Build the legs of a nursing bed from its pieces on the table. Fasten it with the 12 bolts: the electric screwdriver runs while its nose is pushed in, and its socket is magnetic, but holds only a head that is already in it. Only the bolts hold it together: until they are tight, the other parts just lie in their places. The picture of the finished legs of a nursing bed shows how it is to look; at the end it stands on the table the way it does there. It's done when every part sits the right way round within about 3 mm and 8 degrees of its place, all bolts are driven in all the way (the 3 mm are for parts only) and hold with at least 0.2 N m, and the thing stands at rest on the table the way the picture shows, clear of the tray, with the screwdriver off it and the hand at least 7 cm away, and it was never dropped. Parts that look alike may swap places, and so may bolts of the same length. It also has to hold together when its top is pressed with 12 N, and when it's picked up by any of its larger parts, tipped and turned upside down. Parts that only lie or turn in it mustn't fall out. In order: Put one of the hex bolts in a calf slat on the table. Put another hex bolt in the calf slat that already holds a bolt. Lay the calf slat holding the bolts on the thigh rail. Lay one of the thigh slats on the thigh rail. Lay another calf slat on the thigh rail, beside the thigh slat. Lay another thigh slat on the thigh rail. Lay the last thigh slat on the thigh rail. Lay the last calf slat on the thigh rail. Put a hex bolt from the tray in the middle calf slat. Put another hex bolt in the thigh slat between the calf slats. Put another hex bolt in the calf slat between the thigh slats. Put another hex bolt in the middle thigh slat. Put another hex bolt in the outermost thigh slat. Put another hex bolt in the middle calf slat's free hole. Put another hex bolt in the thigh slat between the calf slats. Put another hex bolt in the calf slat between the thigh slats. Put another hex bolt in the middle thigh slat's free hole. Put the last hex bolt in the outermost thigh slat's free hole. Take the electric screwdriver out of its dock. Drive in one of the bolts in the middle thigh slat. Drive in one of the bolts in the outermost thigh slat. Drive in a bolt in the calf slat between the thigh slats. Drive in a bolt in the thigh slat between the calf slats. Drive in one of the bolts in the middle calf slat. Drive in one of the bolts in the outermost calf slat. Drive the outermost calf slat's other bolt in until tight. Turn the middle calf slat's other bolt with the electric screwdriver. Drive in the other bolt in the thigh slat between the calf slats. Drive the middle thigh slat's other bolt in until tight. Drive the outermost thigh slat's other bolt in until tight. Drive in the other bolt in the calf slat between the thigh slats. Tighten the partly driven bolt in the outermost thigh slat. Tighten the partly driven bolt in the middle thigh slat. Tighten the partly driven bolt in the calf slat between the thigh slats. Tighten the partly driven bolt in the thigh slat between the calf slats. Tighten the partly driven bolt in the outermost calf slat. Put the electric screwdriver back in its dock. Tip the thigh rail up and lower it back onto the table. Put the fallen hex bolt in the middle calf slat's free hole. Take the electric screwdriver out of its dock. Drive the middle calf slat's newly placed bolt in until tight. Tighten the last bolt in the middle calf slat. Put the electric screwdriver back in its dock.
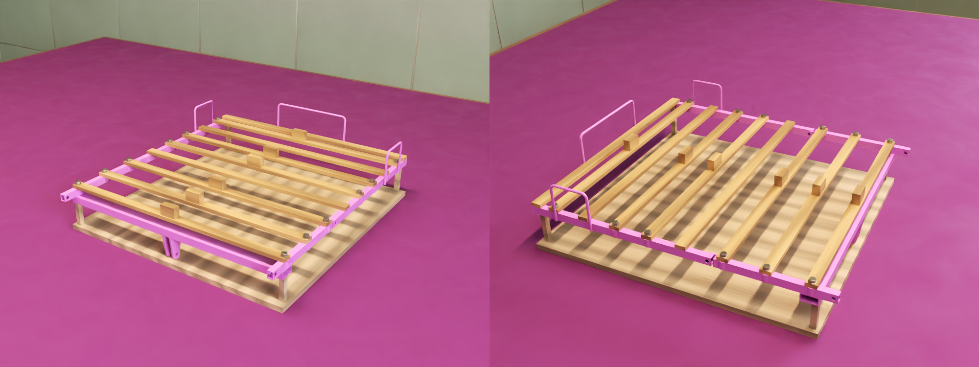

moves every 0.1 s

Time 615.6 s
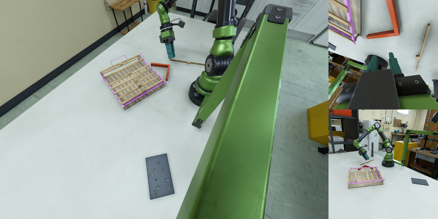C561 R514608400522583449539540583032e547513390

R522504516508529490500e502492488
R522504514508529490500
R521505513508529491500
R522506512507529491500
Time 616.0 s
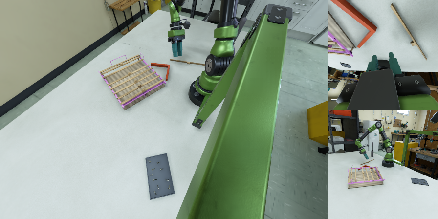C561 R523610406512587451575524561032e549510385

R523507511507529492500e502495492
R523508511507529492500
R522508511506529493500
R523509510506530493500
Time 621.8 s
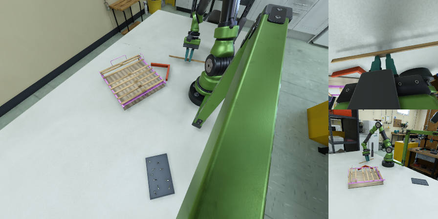C561 R539623415490594468595500469017e551509384

R472483531499525500500
R467489536500528500500
R466493537501530500500
R468498535501529501500
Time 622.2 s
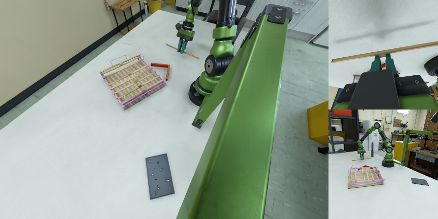C561 R526618429479594474576499435017e548511388

R473504532501527501500
R479513524500520500500
R486520516500513500500
R492519508501507500500
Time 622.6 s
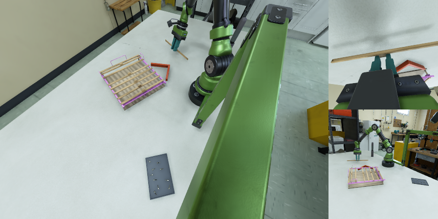C561 R517623440471594481553499415017e543516394

R497513503
R500507500
hold
hold
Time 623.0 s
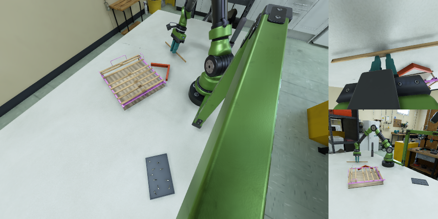C561 R516626440471594483551500414017e542518395

R500500500
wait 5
R500501500
R500503500
R500505500
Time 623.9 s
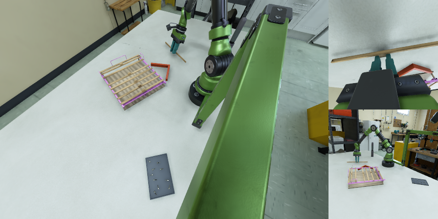C561 R516627440471594483551500414017e542518396

R501506500
R501506501
R500505501
R500503500
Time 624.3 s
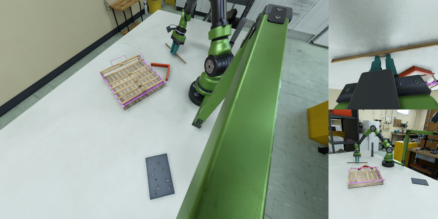C561 R516629440471594483551500414017e542519397

R500502500500500500515
R500501500500500500513
hold
hold
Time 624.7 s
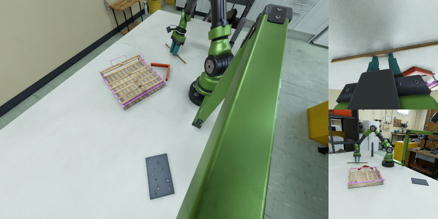C561 R516630440471594483551500414030e542519397

hold
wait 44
R501497500
R503492501500500500505
R503488502503500496500
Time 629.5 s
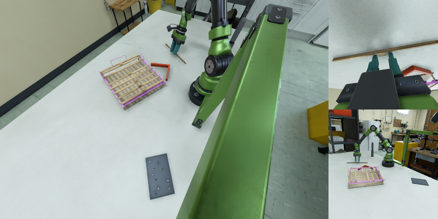C561 R517628441471594483551500414030e543519397

R503486502506500490500
R501488500509500484500
R500492500512500479497
R498495499514500475500
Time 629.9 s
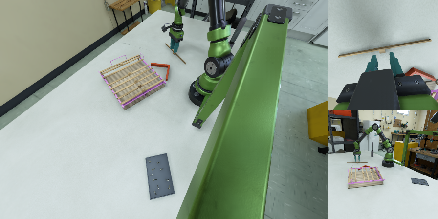C561 R517623441497600498551500414035e535514387

R498497499515500474500
R497496499516500473507
R497496499516500472500e456512472
R497496498516500472500
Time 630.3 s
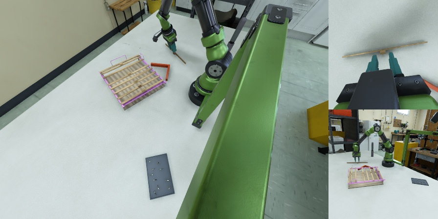C561 R516622440535591520551499414032e518516375

R497496498517500473500
R496496498516500474500
R496497499515500476500
R499502500512500481500
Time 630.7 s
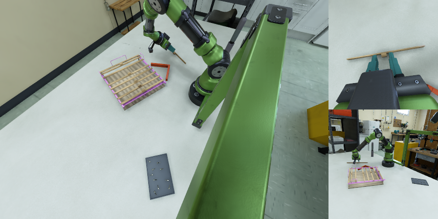C561 R515620440564566539551501414032e499528364

R501509501508500486500
R503511501504500492500
R504510502502500497500
R503507501
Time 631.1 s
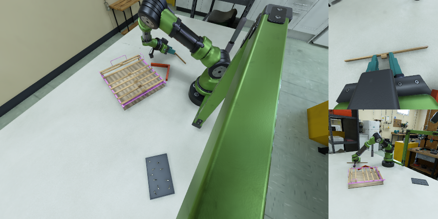C561 R516624441571557542551501414032e492538361

hold
hold
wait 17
R501501501
R503502502
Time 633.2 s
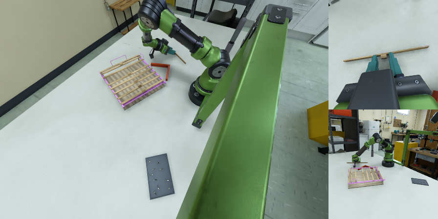C561 R517625441570557542551501414032e491538362

R505504503
R507506504499499500500
R507506504
R506505503
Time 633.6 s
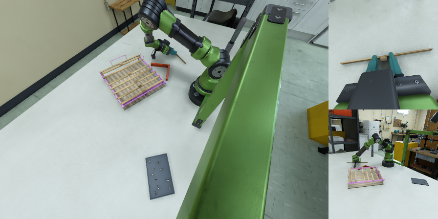C561 R519627442570557542552500414032e491539363

R503503502
R502502502
hold
hold
R500500500500500500468
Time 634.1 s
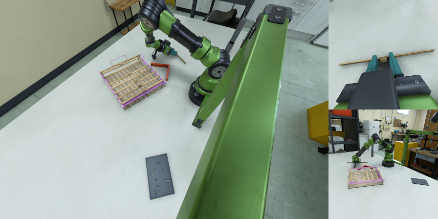C561 R520628443570557542552500414032e491540364

hold
hold
hold
hold
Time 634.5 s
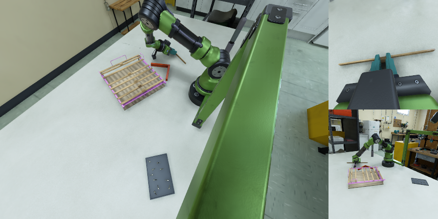C561 R520628443570557542552500414017e491540364

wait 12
R500499500
R499495499
R497489499499499501500
R488480498497494505500
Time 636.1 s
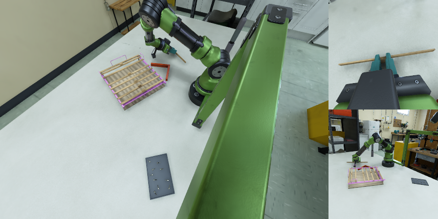C561 R519625443569559543553500415017e492538363

R478472497494489508500
R467469495491484512500
R459470492487480514500
R455475487485478515500
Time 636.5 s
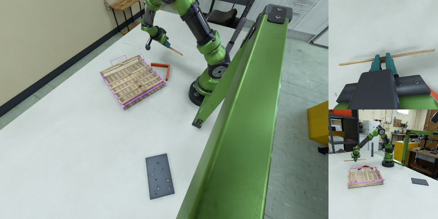C561 R504612440545576547573499432017e505521360

R456481484484477514500
R457485481482477512500
R456487479481477511500
R455489477480477510500
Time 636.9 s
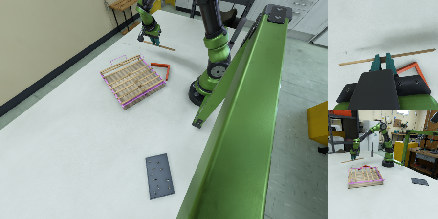C561 R485606431516593534592499460017e519511362

R456491474479477508500
R460493472479477506500
R463494471480478504500
R465495468479478502500
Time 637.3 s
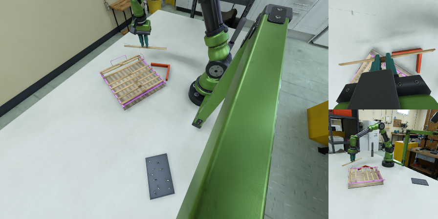C561 R471603421502599511599499488017e521511367

R467496466478477500500
R469497464478477499500
R470499462478477497500
R471501460479477495500
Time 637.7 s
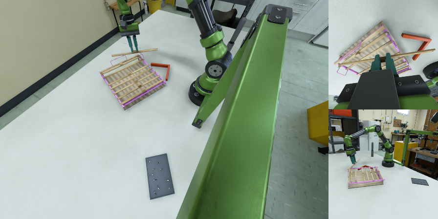C561 R455601403507597477596499526017e514519375

R472504459479477493500
R475510459480477492500
R479517461482479491500
R485522470487484493500
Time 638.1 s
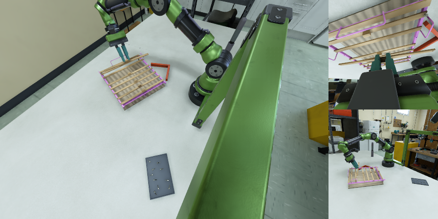C561 R445606387529585457583499555017e499537379

R490524480491490495500
R495521490496495497500
R498516497
R499508501500500500500
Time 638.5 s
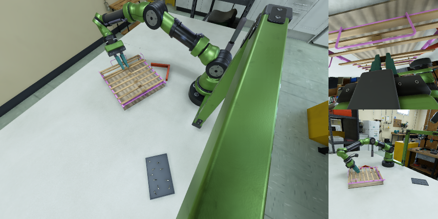C561 R444613383535582455579500561017e493548379

hold
hold
R500500500
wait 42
R500501500
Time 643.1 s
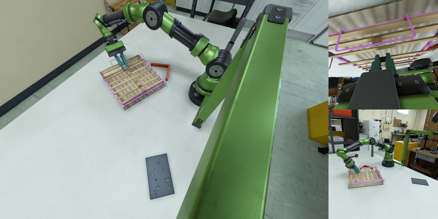C561 R443614383535582454580500561017e493548380

R500503500
R500506500
R499507500
R499506500
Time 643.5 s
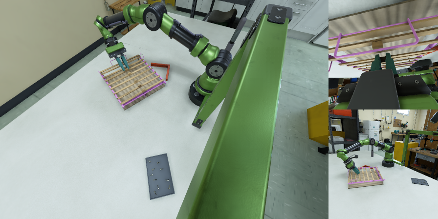C561 R443616383535582454580500561017e492549380

R499504500
R500503500
R500501500499500500514
R500501500500500500513
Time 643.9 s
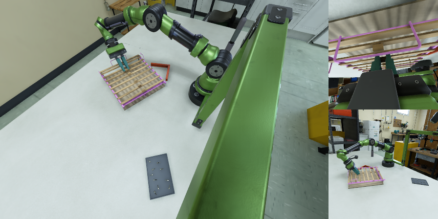C561 R443617383535582454580500561017e492550380

R500500500
hold
hold
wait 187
R498496502
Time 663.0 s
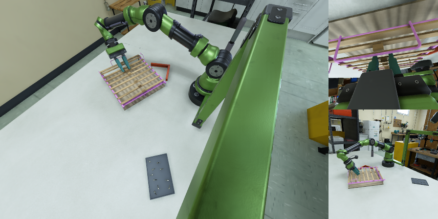C561 R443617383535582454579500561030e492550380

R495491501500500499481
R493488495502503497500
R492487485504506494500
R492488469506509489500
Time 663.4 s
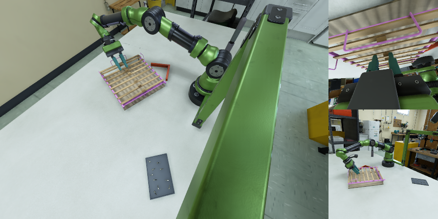C561 R441614382536582455581496558030e490552378

R493490455508512486500
R496493449510514485500
R498494447511514484500
R500497448512514484500
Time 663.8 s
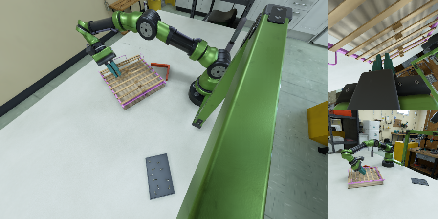C561 R439610363544579458587473541011e486551366

R502498449513513485500
R504499452513513486500
R505499453513512487500
R507500452514512487500
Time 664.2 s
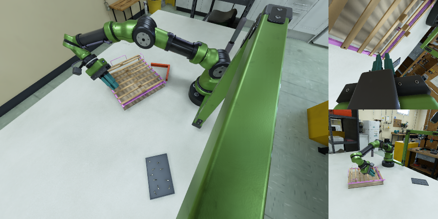C561 R440609340555576464583446514011e484550352

R510501450516512487500
R513502450517512487500
R516502451517512488500
R518502454517512489500
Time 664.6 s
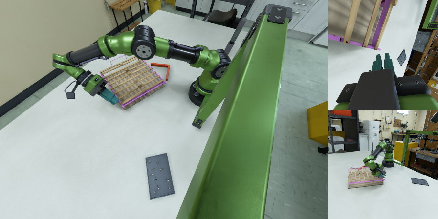C561 R445610318563572472571432485011e485551338

R519501456518511490500
R520502456519510490500
R522503455520510490500
R525502455521510491500e510502471
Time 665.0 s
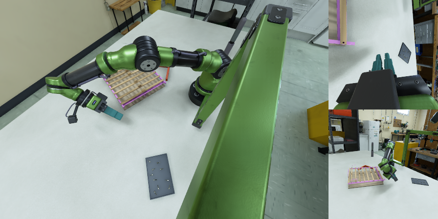C561 R453610302569569480558430459011e488551323

R527502457521510492500e510499476
R528503460521510493500e509498480
R529504463521509494500e508499483
R531504464522509495500e508500483
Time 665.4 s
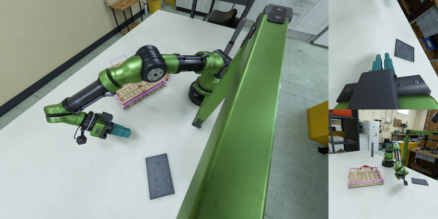C561 R466612282575565493542444428011e492551314

R533505465523509496500e509502482
R536506465524509496500e509503482
R537507467524508497500e509505482
R539509470524508498500e508505485
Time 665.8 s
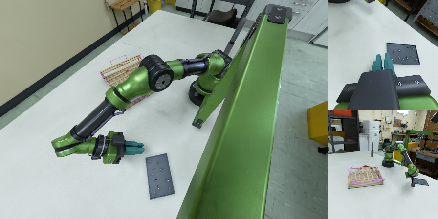C561 R479614269578562504530467411011e496553307

R538512474524507500500e504506490
R532514480519506500500e501511493
R522515485514505500500e498514495
R512514491508503500500
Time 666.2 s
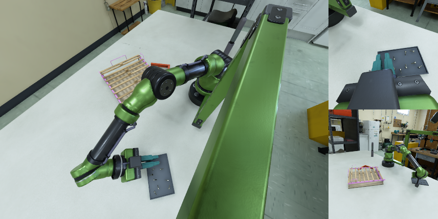C561 R495620259580558516521498402011e497557303

R504511496e497510500
hold
hold
R500500500
